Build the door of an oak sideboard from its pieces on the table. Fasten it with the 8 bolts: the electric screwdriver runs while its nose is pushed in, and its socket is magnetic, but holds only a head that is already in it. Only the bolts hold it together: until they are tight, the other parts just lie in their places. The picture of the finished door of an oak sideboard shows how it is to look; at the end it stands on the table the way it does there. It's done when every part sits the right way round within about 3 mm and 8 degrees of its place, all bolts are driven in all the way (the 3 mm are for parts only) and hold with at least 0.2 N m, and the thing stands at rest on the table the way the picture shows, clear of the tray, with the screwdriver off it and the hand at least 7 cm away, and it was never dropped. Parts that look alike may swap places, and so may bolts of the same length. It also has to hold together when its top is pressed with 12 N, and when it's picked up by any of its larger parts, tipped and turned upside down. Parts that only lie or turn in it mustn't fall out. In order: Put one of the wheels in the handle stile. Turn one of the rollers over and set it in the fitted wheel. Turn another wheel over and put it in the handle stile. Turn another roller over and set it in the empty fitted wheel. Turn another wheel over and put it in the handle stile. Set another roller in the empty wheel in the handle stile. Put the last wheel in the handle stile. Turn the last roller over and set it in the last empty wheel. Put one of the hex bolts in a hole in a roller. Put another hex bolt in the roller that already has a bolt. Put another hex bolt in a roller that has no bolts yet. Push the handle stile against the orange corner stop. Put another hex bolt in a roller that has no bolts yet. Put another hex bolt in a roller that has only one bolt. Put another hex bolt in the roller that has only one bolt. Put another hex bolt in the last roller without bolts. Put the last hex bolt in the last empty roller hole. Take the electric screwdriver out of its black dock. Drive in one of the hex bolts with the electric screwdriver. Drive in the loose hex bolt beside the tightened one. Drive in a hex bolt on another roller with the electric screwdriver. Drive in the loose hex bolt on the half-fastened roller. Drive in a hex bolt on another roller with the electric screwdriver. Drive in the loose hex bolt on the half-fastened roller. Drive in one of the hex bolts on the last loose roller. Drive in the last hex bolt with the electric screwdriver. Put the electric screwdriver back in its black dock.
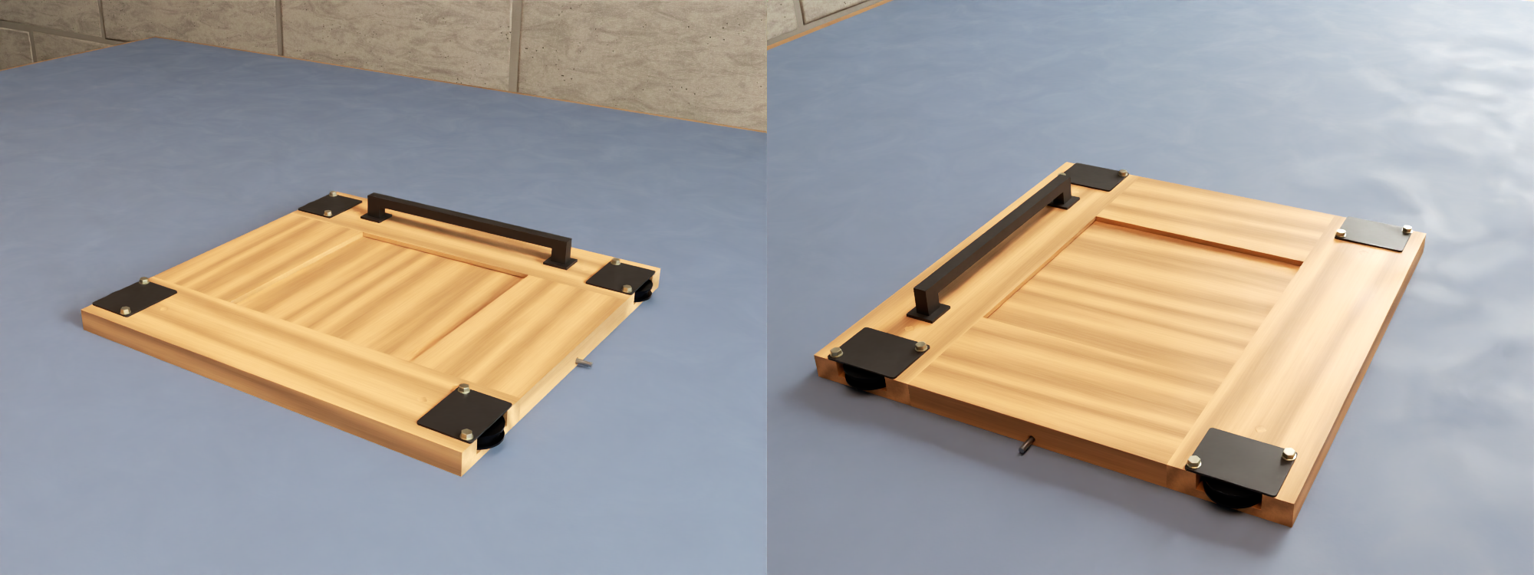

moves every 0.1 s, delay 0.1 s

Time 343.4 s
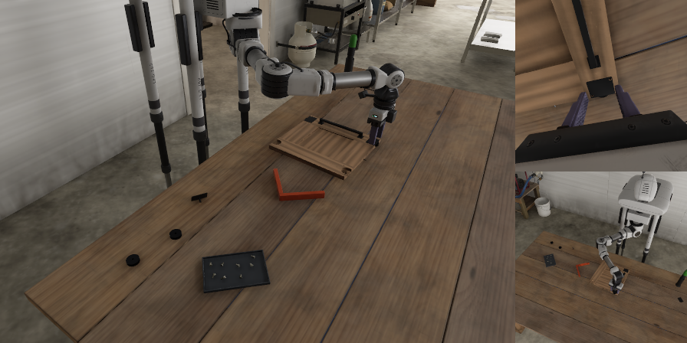C537 R605660510500600500563500577050e515600496

R476482488499511499500
R464482483498516498500
R455484477498521498500
R452487475498523498500
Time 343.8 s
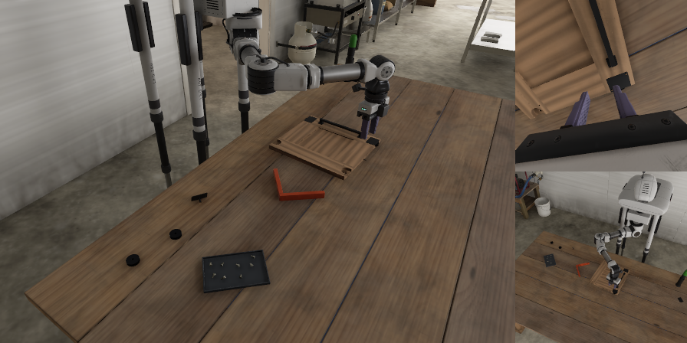C537 R594653505503600497575500566042e505597494

R449491473497523499500
R447493474497523499500e446498500
R447496474497524499500
R448498475497524499500
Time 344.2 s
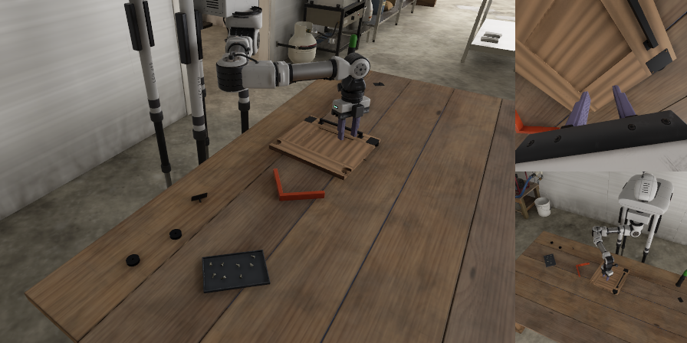C537 R570649493504600491594499533042e478595493

R449501475496524500500
R449499475496523500500
R448500475496523500500
R447501474496524500500
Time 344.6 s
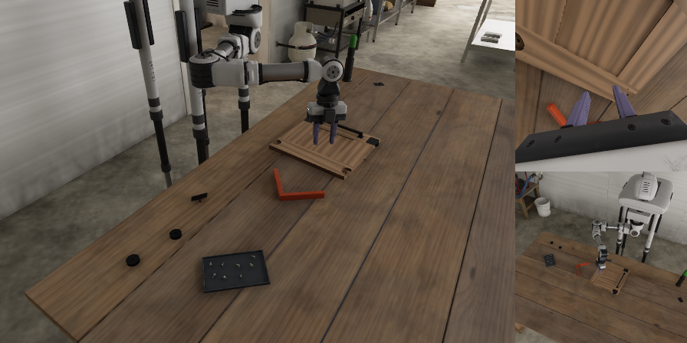C537 R549649483500599485600500500042e459593498

R447503473496524501500e462501516
R448504473497523502500
R450505475497523502500
R453504477497522501500
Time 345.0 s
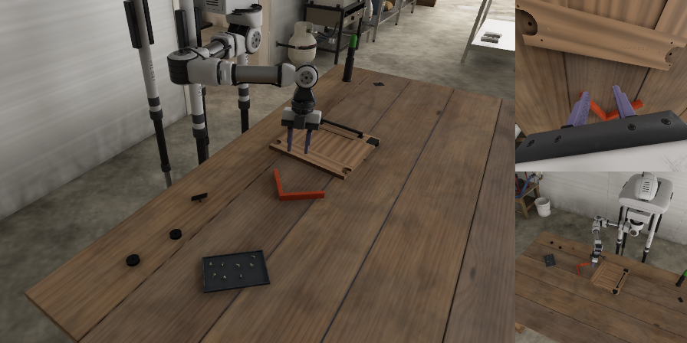C537 R527651472493598482594500467042e444593505

R460503480497519501500
R467503483498515501500
R477502488498510502500
R485501492499507501500
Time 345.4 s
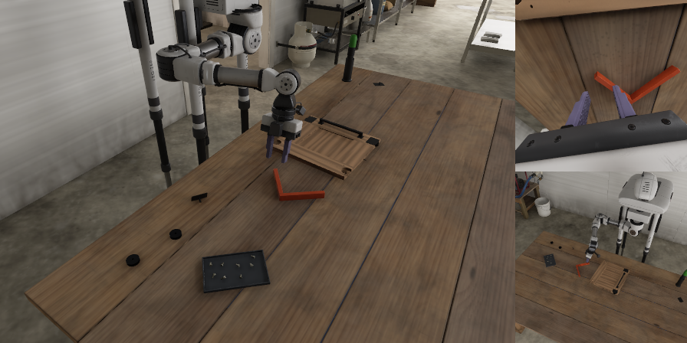C537 R513652465488597481585500447042e437593510

hold
R498500499
hold
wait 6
B499498500
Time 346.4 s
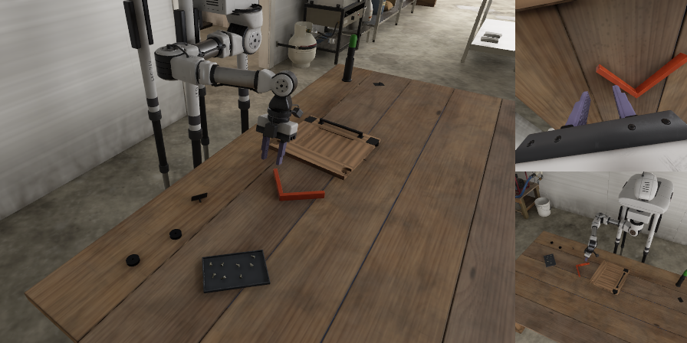C537 R512652464487597481583500444042e436593510

B499493500
B498488500
B496483500
B495478500
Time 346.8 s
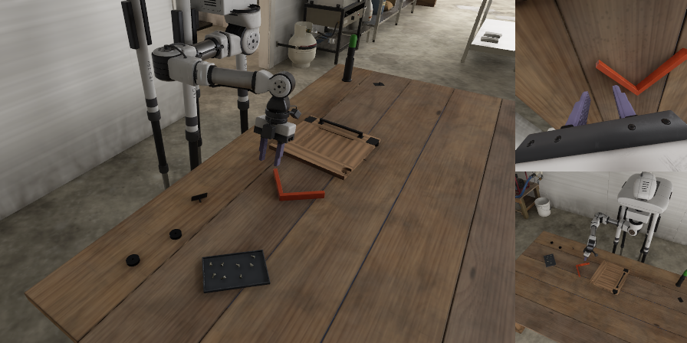C537 R509652461487597481583500444042e433593507

B494474500
B493470500
B492466500
B492463500
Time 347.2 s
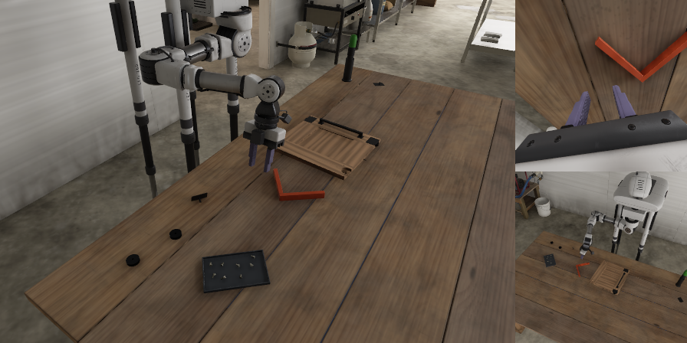C537 R501652454487597481583500444042e427593501

B492460500
B491458501
B490456501
B490455500
